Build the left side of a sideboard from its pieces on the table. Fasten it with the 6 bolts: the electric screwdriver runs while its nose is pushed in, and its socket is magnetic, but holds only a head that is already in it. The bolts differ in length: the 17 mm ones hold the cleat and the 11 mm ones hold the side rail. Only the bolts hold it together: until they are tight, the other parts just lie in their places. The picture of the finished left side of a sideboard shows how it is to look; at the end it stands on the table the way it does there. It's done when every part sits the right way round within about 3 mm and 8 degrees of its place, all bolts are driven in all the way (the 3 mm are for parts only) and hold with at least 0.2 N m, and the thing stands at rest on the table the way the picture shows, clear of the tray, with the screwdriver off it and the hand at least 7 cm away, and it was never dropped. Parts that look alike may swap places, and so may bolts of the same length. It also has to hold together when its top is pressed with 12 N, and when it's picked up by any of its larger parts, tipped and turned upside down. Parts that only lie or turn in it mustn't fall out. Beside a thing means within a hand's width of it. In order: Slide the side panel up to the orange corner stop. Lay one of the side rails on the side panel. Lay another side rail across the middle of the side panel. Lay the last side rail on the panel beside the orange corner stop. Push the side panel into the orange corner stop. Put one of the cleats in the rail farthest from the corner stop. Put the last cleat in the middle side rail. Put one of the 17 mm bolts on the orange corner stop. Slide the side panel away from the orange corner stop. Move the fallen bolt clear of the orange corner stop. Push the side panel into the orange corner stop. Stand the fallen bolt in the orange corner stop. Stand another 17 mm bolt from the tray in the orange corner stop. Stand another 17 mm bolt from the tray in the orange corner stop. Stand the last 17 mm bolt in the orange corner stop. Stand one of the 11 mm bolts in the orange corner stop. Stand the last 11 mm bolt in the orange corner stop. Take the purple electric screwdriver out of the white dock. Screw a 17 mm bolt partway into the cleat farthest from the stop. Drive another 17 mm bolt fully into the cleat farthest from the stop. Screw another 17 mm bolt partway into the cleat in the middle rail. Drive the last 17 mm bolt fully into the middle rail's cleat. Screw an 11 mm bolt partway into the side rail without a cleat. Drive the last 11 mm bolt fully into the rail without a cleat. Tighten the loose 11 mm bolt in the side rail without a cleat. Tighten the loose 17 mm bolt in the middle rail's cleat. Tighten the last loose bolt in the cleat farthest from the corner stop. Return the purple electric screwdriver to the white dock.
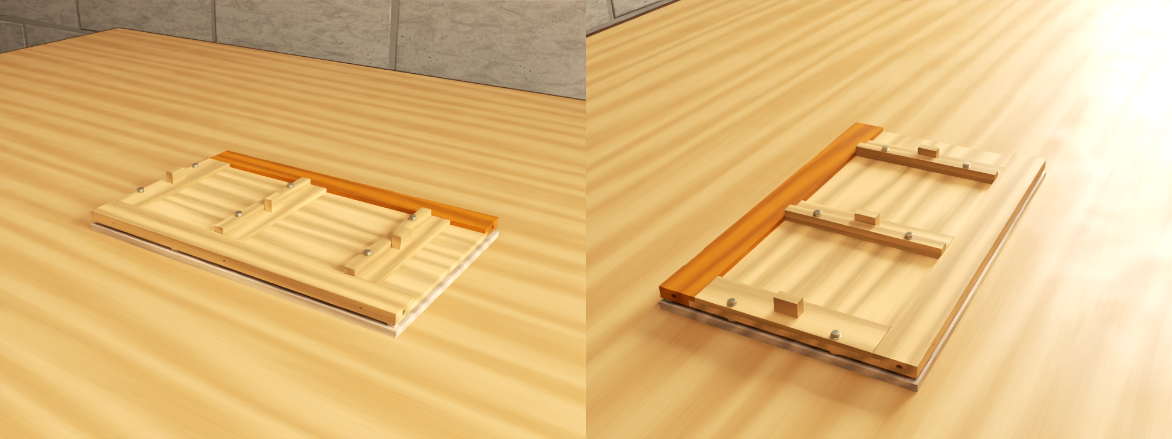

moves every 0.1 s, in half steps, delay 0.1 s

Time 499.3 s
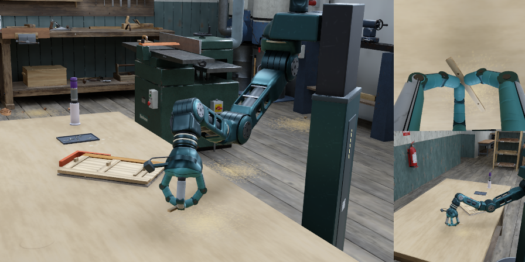C515 R494631561499600500509500600006t500492636i515509636m492504636e529596631

R475498513504492510500
R457498522507488518500m506496496
R439500531509482526500
R424502542514476531500
